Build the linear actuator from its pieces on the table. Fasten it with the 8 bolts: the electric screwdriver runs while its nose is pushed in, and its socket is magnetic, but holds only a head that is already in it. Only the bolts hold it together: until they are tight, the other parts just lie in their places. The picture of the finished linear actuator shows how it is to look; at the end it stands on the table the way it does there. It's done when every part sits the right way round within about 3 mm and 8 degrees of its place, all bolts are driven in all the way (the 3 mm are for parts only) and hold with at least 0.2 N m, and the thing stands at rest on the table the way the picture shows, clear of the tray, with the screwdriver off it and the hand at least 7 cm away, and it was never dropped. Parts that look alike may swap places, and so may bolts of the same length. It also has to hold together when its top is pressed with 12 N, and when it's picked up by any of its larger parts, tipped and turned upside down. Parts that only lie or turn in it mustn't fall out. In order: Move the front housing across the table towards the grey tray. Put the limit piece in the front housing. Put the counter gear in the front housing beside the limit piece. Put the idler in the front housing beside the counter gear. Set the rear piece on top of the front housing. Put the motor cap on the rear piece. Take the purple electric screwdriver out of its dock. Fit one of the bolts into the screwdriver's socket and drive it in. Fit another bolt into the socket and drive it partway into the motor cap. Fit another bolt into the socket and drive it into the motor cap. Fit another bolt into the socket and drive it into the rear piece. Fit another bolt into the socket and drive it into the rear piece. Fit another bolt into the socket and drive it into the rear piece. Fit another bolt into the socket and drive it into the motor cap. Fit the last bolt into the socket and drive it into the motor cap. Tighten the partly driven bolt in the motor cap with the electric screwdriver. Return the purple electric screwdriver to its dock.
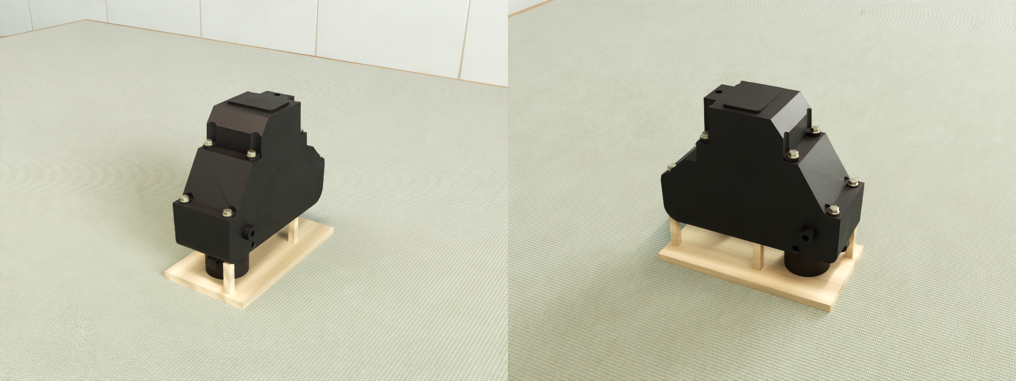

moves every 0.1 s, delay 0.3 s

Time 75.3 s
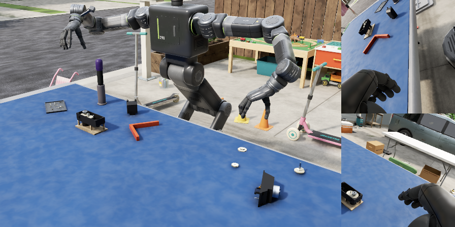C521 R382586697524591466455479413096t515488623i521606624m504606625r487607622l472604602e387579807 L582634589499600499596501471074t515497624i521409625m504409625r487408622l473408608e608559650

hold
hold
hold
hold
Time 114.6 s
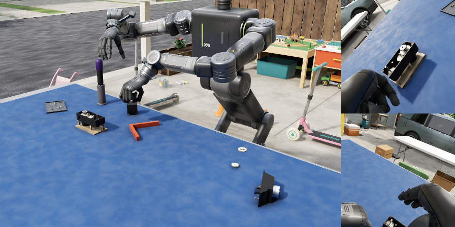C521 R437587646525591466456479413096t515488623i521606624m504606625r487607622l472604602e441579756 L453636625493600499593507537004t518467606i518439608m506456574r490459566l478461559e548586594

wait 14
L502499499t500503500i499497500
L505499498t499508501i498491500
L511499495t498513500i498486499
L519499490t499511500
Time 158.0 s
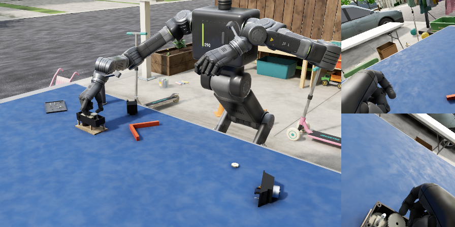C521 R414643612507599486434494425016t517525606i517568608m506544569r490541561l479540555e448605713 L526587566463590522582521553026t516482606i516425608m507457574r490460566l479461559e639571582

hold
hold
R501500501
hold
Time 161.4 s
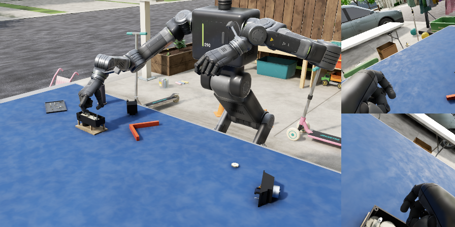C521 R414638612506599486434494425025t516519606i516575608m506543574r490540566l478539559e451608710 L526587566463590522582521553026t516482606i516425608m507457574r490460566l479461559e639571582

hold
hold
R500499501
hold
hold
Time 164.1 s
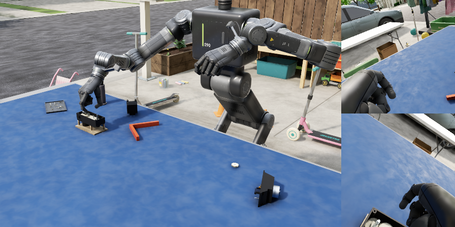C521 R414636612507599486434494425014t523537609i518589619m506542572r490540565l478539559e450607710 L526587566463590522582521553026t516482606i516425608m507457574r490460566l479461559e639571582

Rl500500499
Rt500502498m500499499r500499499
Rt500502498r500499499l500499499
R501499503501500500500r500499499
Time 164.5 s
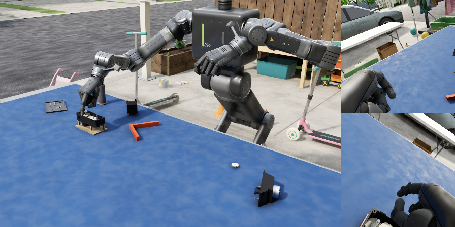C521 R414636612507599486434494425000t532574598i528609622m506541565r490539561l478538556e450607710 L526587566463590522582521553026t516482606i516425608m507457574r490460566l479461559e639571582

R502498506502500501500
R505498513503501502500r500500499l500500499
R508499522505501503500
R511500529507501503500
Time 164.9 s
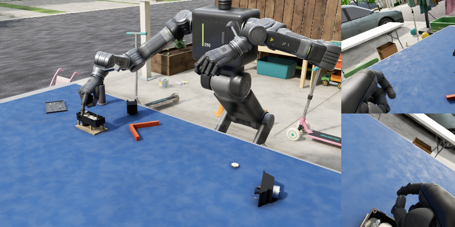C521 R414636612507599487434494425000t533577595i528610622m505540564r490538560l478538555e450607710 L526587566463590522582521553026t516482606i516425608m507457574r490460566l479461559e639571582

R512502534508501504500
R511507530508501503500
R507515518
R502518506
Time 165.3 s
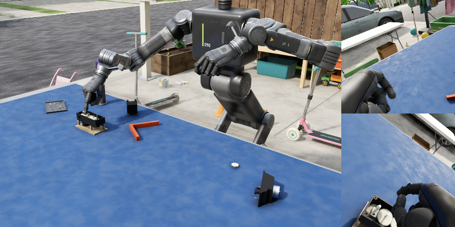C521 R417636620503600493433497426000t533578594i528610622m505540564r490538559l478538554e450608716 L526587566463590522582521553026t516482606i516425608m507457574r490460566l479461559e639571582

R500515501
R500508501
hold
hold
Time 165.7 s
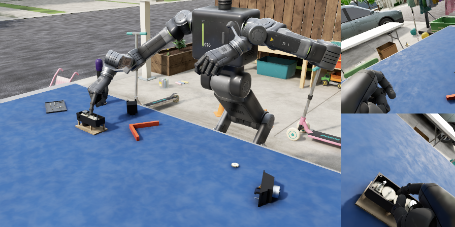C521 R420641628500600500433500426000t533578594i528610622m505540564r490538559l478538554e450610722 L527587566463590521582521553026t516482606i516425608m507457574r490460566l479461559e639571582

R500499501
hold
hold
hold
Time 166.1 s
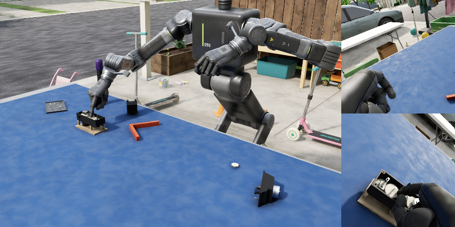C521 R420643628500600500433500426000t533578594i528610622m505540564r490538559l478538554e451611722 L526587566463590522582521553026t516482606i516425608m507457574r490460566l479461559e639571582

hold
R500500501
hold
Ri500501499
hold
Ri501500500
hold
R500500500i500499500
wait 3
Ri500499501
R499500500
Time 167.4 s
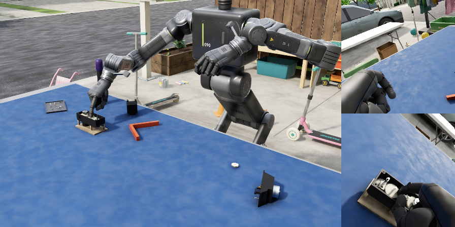C521 R420644627500600500433500426000t533578594i529610621m505540564r490538559l478538554e451611722 L526587566463590522582521553026t516482606i516425608m507457574r490460566l479461559e639571582

hold
R499499500
hold
Ri500501500
R500499501
hold
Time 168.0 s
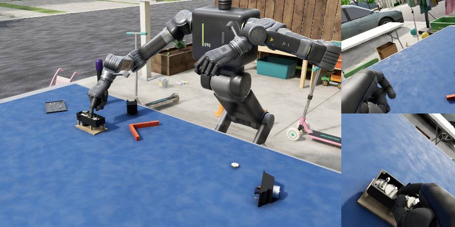C521 R419644627500600500433500426000t533578594i529609622m505540564r490538559l478538554e451611721 L526587566463590522582521553026t516482606i516425608m507457574r490460566l479461559e639571582

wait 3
Re513515493
hold
R501499501
R499493501500500501500
R500488501
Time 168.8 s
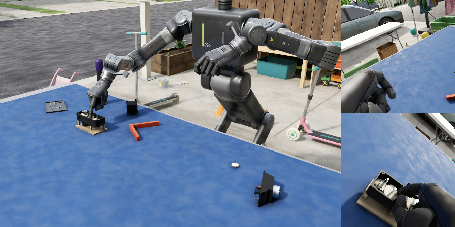C521 R419643627500600500433500426000t533578594i529610622m505540564r490538559l478538554e452612721 L526587566463590521582521553026t516482606i516425608m507457574r490460566l479461559e639571582

R500483501
R500483501
R501486501
R501492501
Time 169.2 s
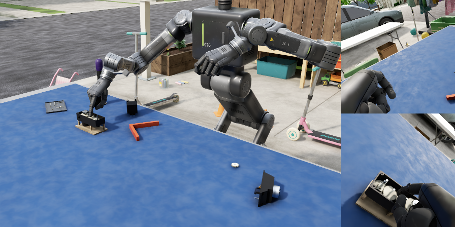C521 R419642627500600500433500426000t533578594i529610622m505540564r490538559l478538554e454614719 L526587566463590522582521553026t516482606i516425608m507457574r490460566l479461559e639571582

R500495501
hold
hold
hold
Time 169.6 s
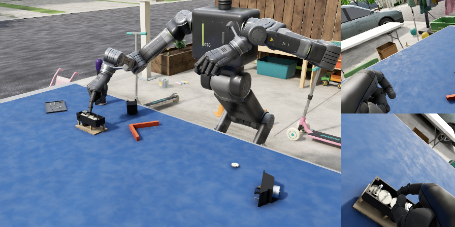C521 R419637627500600500433500426000t533578594i529610622m505540564r490538559l478538554e452612719 L526587566463590522582521553026t516482606i516425608m507457574r490460566l479461559e639571582

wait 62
L501500501t501496500i501505500
R501496502 L502503499500499499500t500498500i500502499
R503492504499499499500 L504508495499499498500t500498499i500502499m500500498r500500498l500500498
R504486506497498499500 L507515491498498496500t500498499i500501499m500500497r500500497
R506482508496497498500 L511522487498497495500m500500497r500500497l500500497
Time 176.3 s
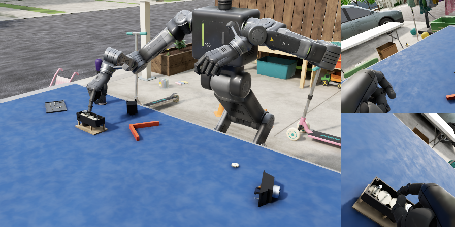C521 R419636627500600500433500426000t533578594i529610622m505540564r490538559l478538554e452612719 L527587566463590521582521553025t516481607i516426608m507457574r490460566l479461559e639571582

R508476511495496497500 L515529482497495493500t500499500i500501500m500500497r500500497l500499498
R511470513494495496500 L518535478496494492500t500499500i500502500r500499498
R512466515492494496500 L519539476496494491500m500500498
R513463517492494496500 L519541475496494491500t500499500
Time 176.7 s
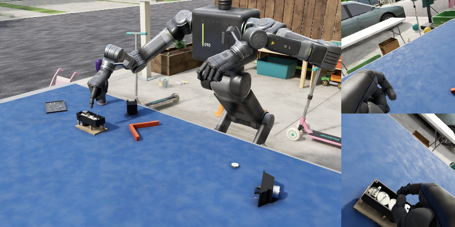C521 R420632629501600497434499425000t533578594i529610622m505540564r490538559l478538554e452612721 L529593562467592519582518555020t516478606i517428607m507456571r490460563l479461557e640571582

R513462518492494496500 L519541475496494491500i500500501m500500505r500501505l501501504
R513461517492493495500 L519539475496494491500i500499501l501502503
R512463517492493495500 L520538476496494491500t501500501r500501503l500501503
R512463517492494495500 L521539476496494491500r500500501
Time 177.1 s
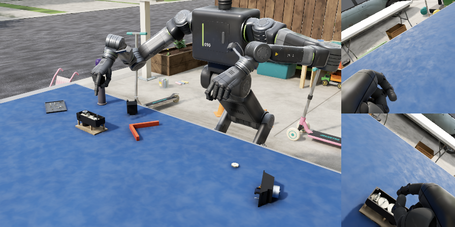C521 R425620634507599488440494420000t533578594i529610622m505540564r490538559l478538554e450610728 L537609552476596512579512560018t516477606i517430607m507456569r490459561l478460556e642573584

R512464517492494495500 L520540475496495491500
R512466515492494495500 L519541476496495491500
R511469513493494496500 L516540479496495492500
R509472512494495496500 L512538483497496494500
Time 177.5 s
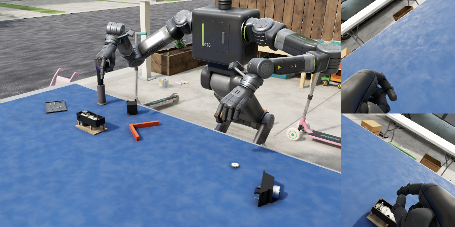C521 R431605640514596478447488416000t533578594i529610622m505540564r490538559l478538554e448607734 L545625542488599506575505566019t517476606i517429608m507456574r490460566l479461559e642575584

R508476511495496497500 L507535491498497497500
R506481509496497498500 L503529496e495507499
R505487507497497498500 L501521500
R503492505 L500511500
